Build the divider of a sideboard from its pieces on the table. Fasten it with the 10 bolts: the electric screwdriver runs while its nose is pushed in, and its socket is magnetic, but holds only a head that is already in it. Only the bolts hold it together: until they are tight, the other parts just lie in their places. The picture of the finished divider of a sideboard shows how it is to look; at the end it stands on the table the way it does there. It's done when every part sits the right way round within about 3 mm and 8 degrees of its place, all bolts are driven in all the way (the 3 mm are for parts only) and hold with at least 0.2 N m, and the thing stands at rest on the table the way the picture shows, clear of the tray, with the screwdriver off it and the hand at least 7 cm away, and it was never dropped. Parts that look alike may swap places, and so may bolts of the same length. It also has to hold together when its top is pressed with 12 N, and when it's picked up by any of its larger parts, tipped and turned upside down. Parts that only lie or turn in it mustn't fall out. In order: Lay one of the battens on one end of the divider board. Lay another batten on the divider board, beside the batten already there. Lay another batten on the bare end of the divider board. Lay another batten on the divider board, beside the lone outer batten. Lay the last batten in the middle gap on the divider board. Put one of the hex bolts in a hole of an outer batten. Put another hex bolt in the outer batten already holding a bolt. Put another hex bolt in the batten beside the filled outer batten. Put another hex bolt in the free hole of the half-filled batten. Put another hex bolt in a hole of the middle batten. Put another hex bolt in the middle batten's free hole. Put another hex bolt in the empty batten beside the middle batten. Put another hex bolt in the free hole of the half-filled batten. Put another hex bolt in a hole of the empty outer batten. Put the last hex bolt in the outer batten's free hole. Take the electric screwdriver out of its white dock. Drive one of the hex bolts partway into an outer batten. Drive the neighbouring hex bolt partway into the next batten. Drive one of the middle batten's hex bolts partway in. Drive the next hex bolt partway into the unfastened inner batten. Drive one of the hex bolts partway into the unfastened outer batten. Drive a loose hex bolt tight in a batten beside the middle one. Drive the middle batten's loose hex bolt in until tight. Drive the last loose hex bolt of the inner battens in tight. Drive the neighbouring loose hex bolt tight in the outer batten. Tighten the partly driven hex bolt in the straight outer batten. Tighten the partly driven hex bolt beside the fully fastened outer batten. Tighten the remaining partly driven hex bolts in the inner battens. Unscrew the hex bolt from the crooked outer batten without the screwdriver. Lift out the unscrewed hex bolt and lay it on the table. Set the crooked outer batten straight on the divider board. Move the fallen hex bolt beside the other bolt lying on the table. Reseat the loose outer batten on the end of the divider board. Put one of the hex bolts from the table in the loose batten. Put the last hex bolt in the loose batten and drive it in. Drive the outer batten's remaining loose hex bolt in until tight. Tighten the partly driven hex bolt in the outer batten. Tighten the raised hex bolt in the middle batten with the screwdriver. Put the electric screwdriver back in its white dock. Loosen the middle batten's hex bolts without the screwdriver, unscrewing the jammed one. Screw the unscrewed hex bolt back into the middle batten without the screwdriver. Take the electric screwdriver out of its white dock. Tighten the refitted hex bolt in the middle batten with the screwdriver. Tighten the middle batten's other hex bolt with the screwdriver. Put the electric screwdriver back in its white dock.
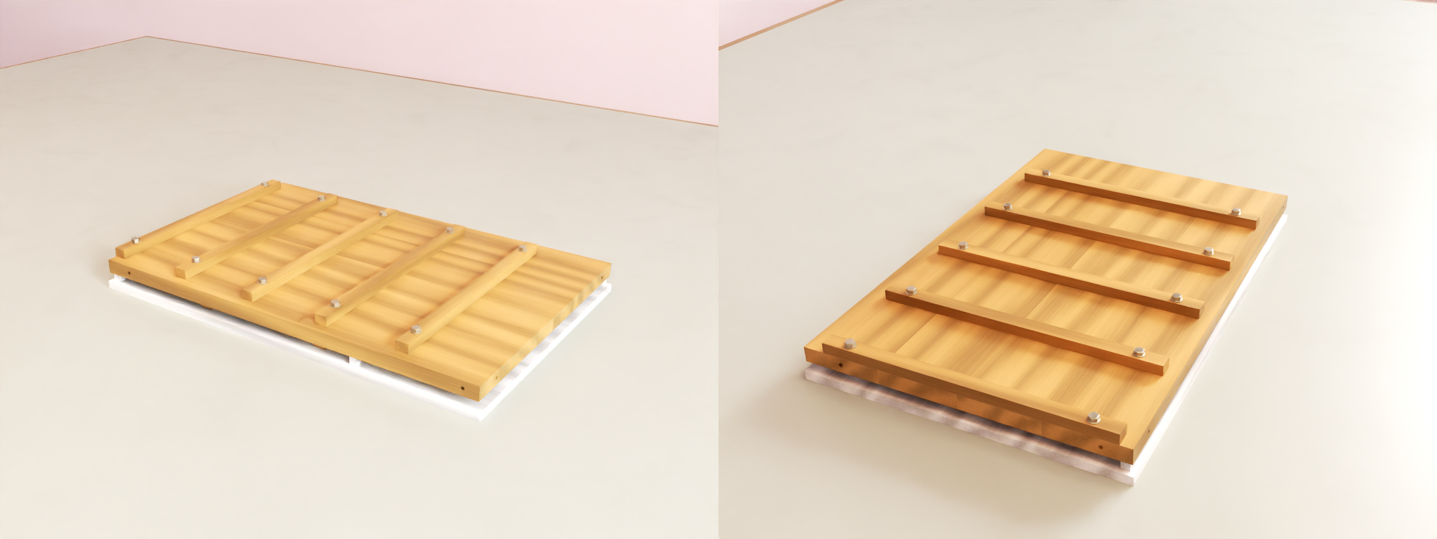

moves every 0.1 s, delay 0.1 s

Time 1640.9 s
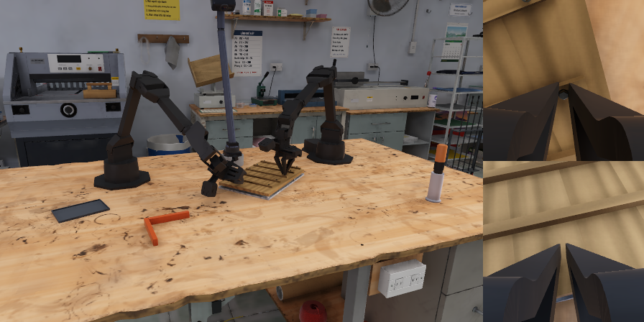C517 R506612543556562556569503427004 L545614566505600498553495416007

hold
hold
hold
L497492497498496502500
L497492497497477503500
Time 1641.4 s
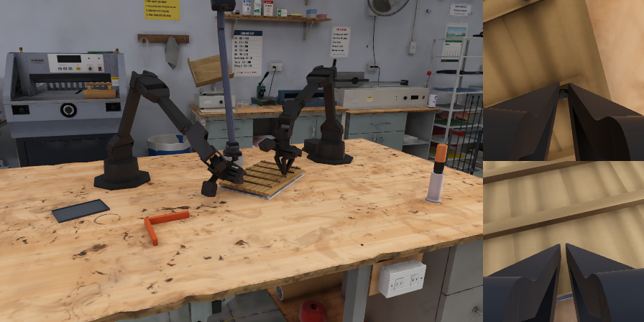C517 R506612543556562556569503427004 L545614566505600498553495416006

L497492497496454504500
L497492498495437504500
L497492498495431504500
L496491499495430504500
L496491499495430505500
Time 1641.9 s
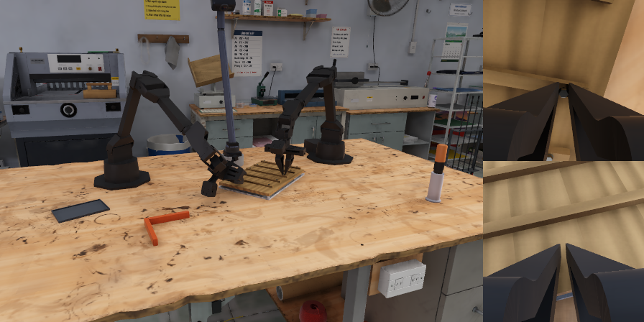C517 R506612543556562556569504427004 L545614566505600498593494464006

L496491498495430505500
L496491498495431505500
L496490498495430505500
L495490498495429504500
L494490497494430504500
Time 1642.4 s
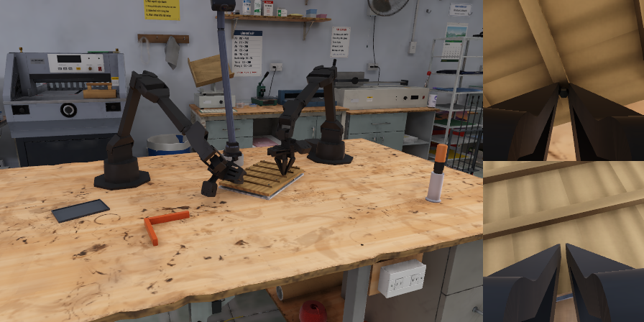C517 R506612543556562556569503427004 L545614566505600498578497562007

R503492499499500498500 L498493497498508501500
hold
hold
hold
hold
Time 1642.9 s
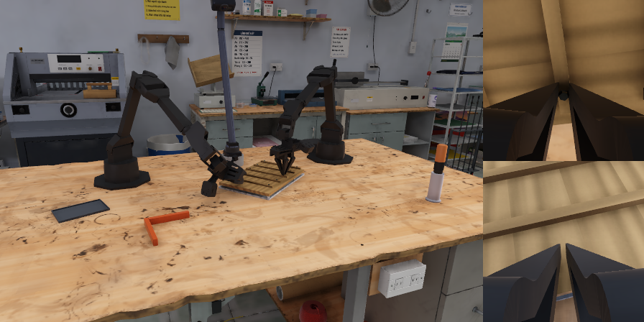C517 R506612543556562556569504427004 L545614566505600498573498569006

L498493498499500501500
hold
hold
L498493497
hold
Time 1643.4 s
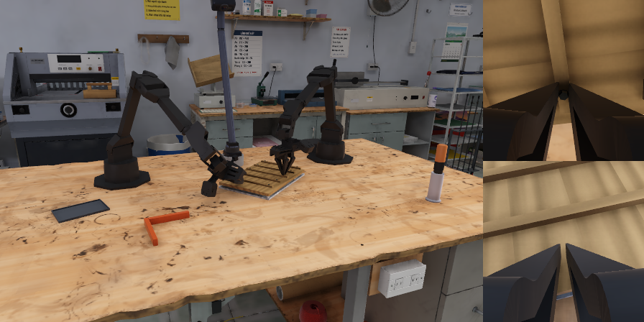C517 R506612543556562556569504427004 L545614566505600498573498569006

hold
hold
hold
hold
hold
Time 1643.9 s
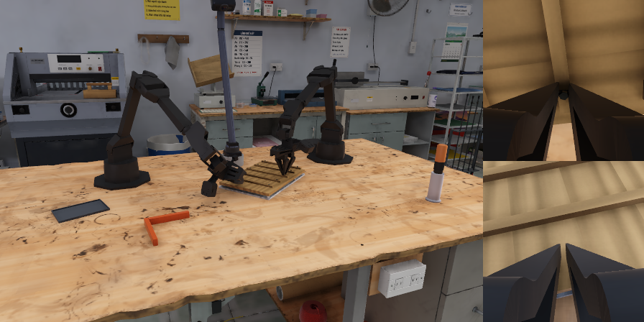C517 R506612543556562556569503427004 L545614566505600498573498569007

hold
hold
hold
hold
hold
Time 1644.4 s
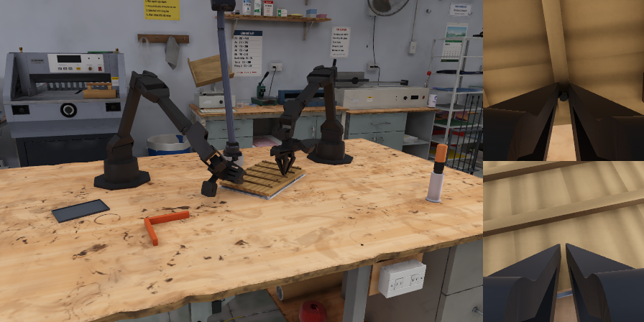C517 R506612543556562556569503427004 L546614566505600498573498569007

hold
hold
hold
hold
hold
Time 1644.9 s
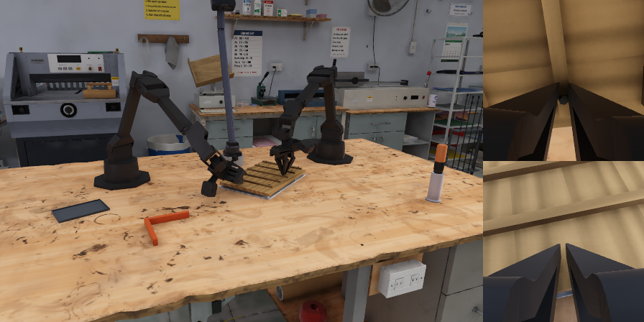C517 R506612543556562556569503427004 L545614566505600498573498569007

hold
hold
hold
hold
hold
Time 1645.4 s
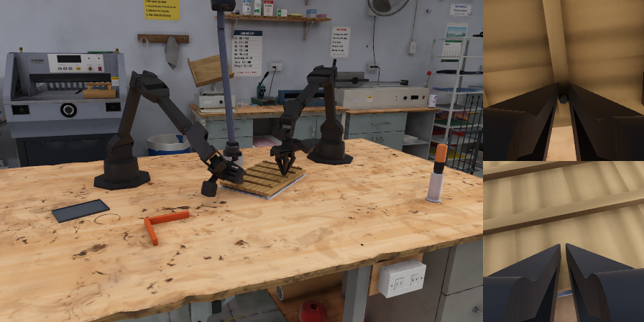C517 R506612543556562556569503427004 L546614566505600498573498569007

hold
hold
hold
hold
hold
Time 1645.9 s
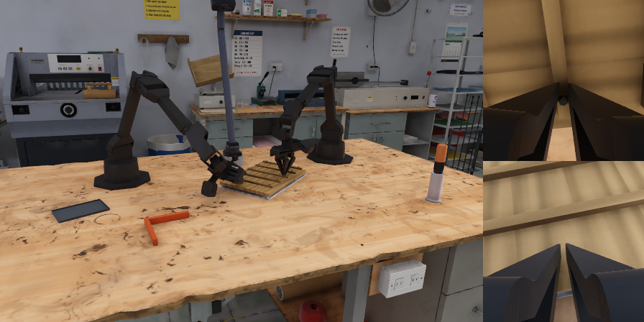C517 R506612543556562556569503427004 L545614566505600498573498569006

hold
hold
hold
hold
L496493498
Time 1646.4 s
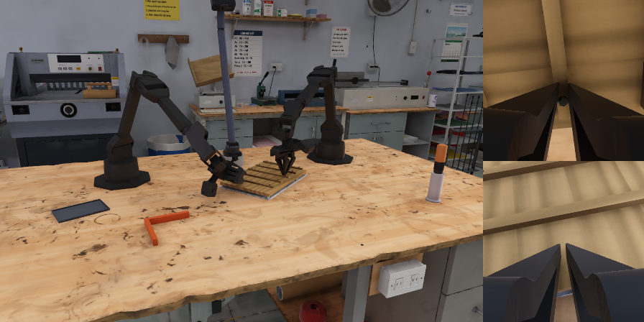C517 R506612543556562556569503427004 L546614566505600498573498569007

hold
hold
hold
hold
hold
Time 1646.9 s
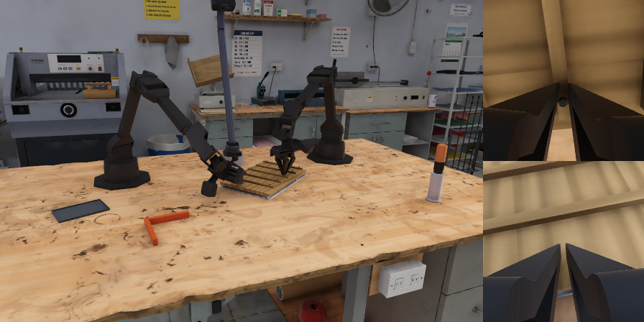C517 R505612543556562556569503427004 L545614566505600498573497569007

hold
hold
hold
hold
L498493498498500501514
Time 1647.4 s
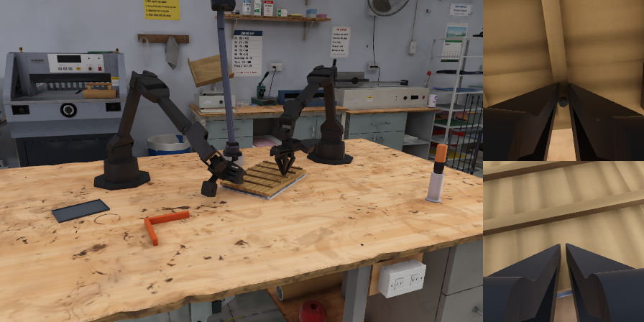C517 R506612543556562556569503427004 L545614566505600498573498569006

L498493497498500501507
hold
hold
hold
hold
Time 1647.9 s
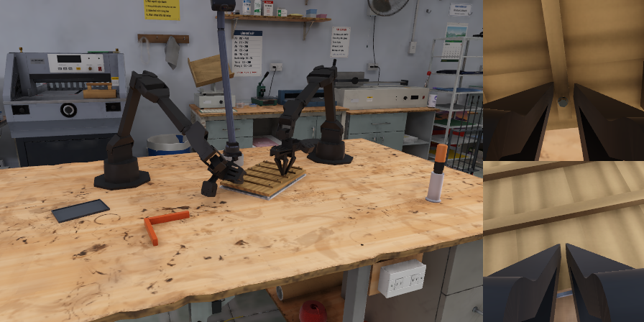C517 R506612543556562556569503427004 L545614566505600498573498569014

hold
hold
hold
hold
hold
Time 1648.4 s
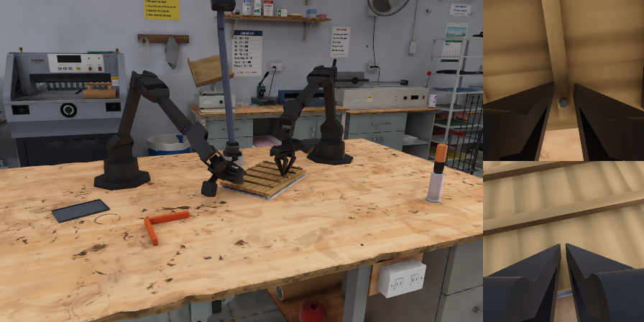C517 R506612543556562556569503427004 L545614566505600498573498569014

hold
hold
R503489498 L497489497
R504484498498500497500 L497484496497500502506
R504479498 L496479496
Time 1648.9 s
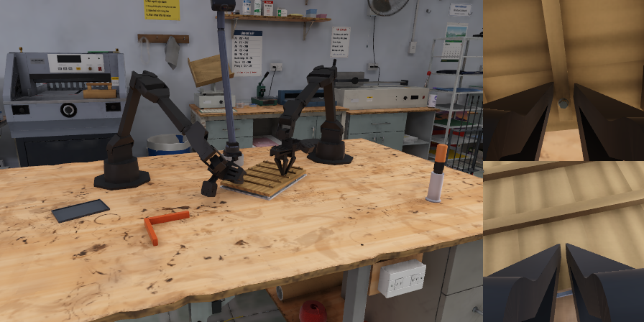C517 R505612543556562556569504427004 L545614566505600498573497569014

R504475498 L495475495496500502526
R504471498 L494471495
R504469497498499496500 L494469496496500503521
R504470497 L494470497496500503500
R504472497 L494472496
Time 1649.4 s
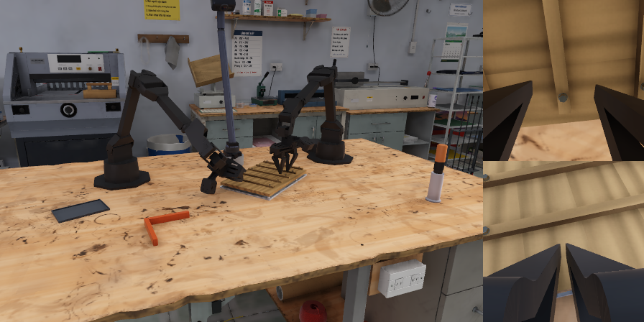C517 R505609543555562556569504427004 L545611566506600498573497569047

R504475497 L494476496
hold
hold
R505481496
hold
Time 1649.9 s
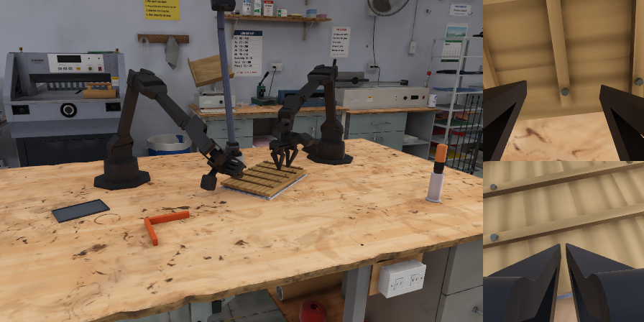C517 R505606543555562556569504428004 L545608566506600498573497569050

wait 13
R504483497
hold
hold
hold
hold
hold
hold
hold
hold
L496484497
hold
hold
hold
hold
hold
hold
hold
hold
hold
hold
hold
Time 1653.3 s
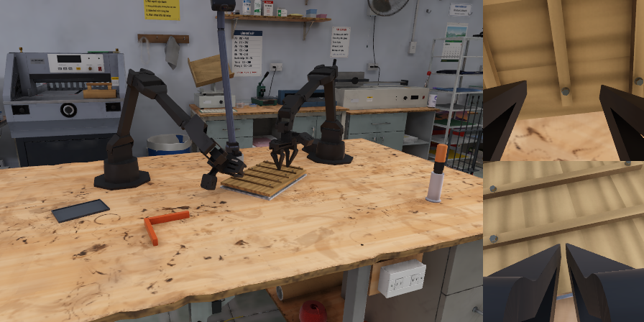C517 R505606543555562556569504428004 L545608566506600498573497569050

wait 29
R504489498499500497500
R505494499500499498500
R507499499
R509503498
R507507499
R505508500
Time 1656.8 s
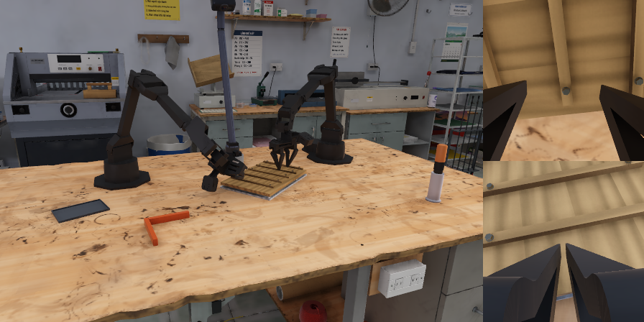C517 R506607543554562557570505429004 L545607566506600498573497569050

R504507501
R503506501500501499500
R502504501
R502502501
R501501500
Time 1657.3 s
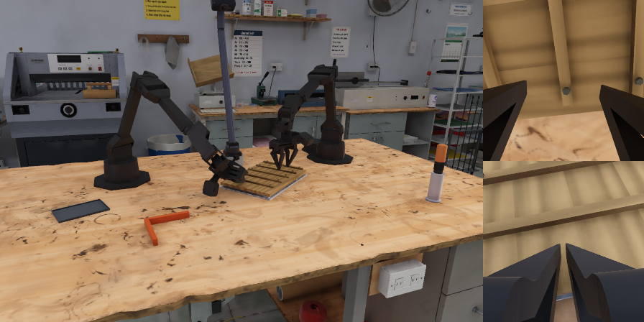C517 R506611543555561557570504428004 L545607566506600498573498569050

R500503500499500500500
R498505500499500501500
R497507500499500502500
R496508500
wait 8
L498490498497500502482
L501499498499500501500
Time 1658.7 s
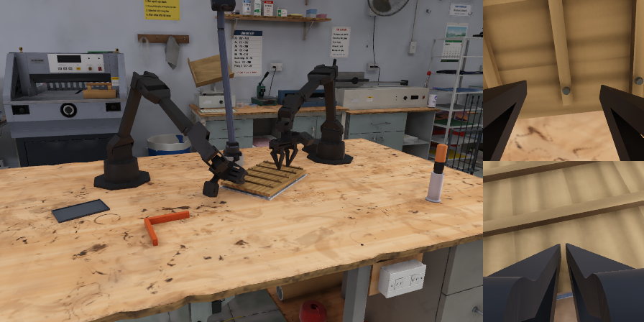C517 R507612543555561557569504428004 L545607566506600498573498569050

L504505498499500500465
L505507497
L505507497
hold
L502500497
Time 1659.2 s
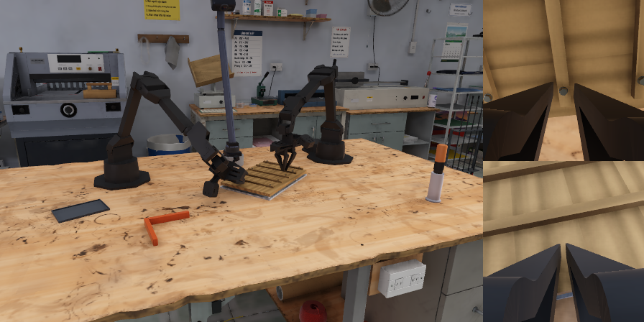C517 R507612543555561557569504428004 L546610566506600498572497569014

hold
hold
hold
L500498498
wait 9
L500499498499500501500
L500500498
L500501498
L500502498500500501503
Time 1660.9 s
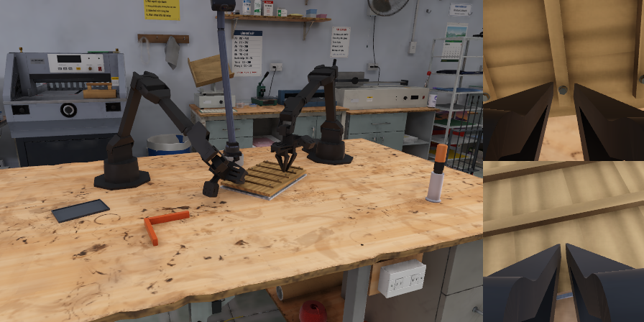C517 R507612543555561557569504428004 L546610565506600497572498569014

L500503498
L500504498500500501497
L500504498
L500504498
L500503499
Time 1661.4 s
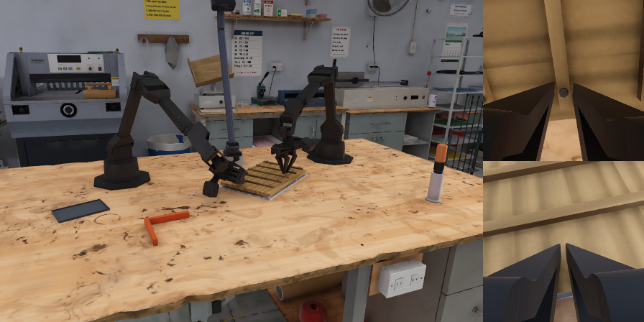C517 R507612543555561557569504428004 L546612565506600498572497569013

L500501498499500501500
L499497498498500502500
L498493497
L498492497
L498491497
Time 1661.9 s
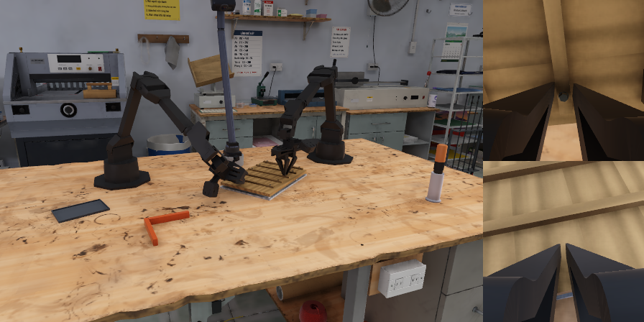C517 R507612543555561556569504428004 L546614565505600498573498569013

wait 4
L498491497498500502495
hold
hold
L498491496498500502497
hold
hold
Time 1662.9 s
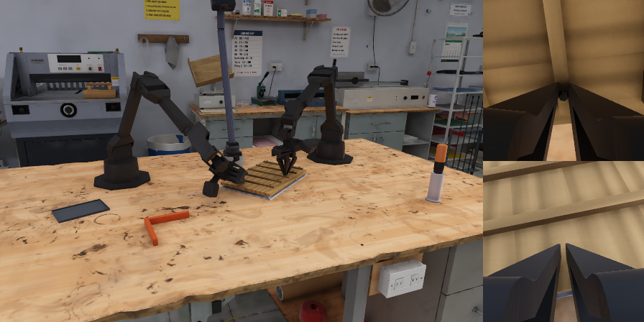C517 R507612542555561556569504428004 L547614565505600498572498569006

R496508501
hold
hold
hold
L497491496497500502504
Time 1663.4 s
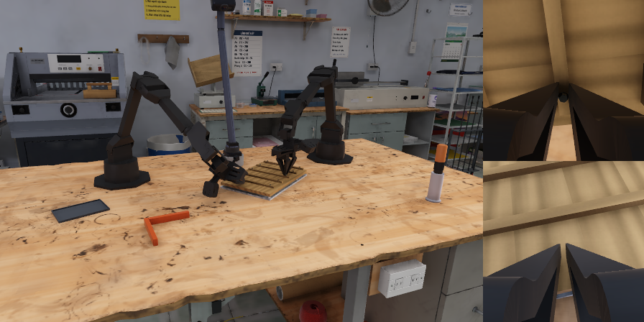C517 R507612542555561556569504428004 L547614565505600498572498569007

L497491497497500502497
hold
hold
L496490498
hold
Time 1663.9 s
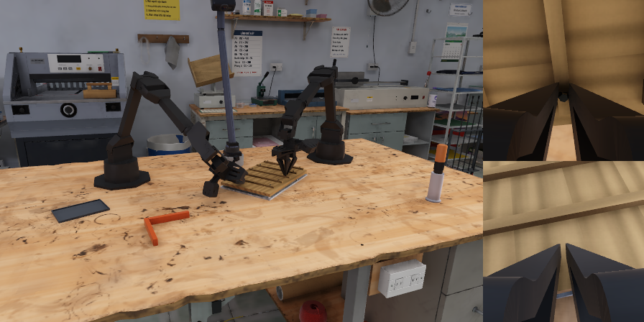C517 R507612542555561556569504428004 L547614565505600497572498569007

hold
L496490497498504502500
L496490497499518501500
L496490497500533500500
L496490496500543500500
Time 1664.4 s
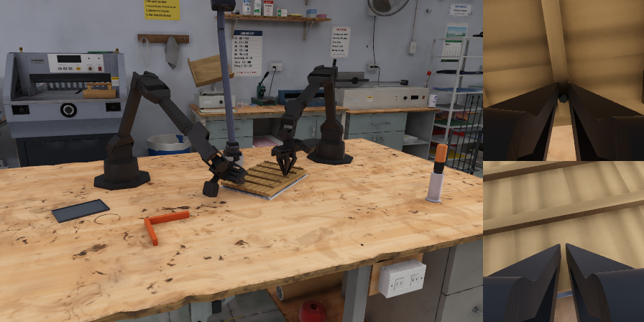C517 R507612543555561556569504428004 L547614565505600498576498565006

L496490496500546500505
L496491496500546501500
L496491496500543501497
L496491496499530501500
R503492499499500498500 L498493497498490502500
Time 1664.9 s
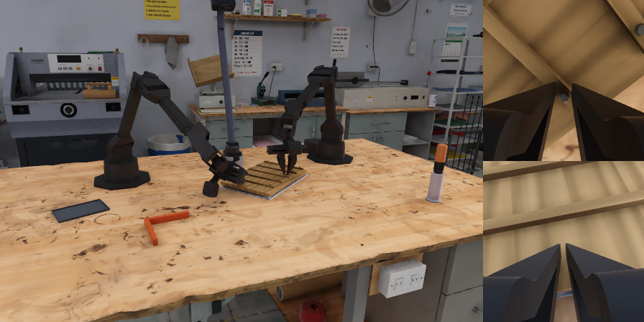C517 R507612543555561556569504428004 L547614565505600498600495500007

hold
L496493498497482502500
hold
hold
hold
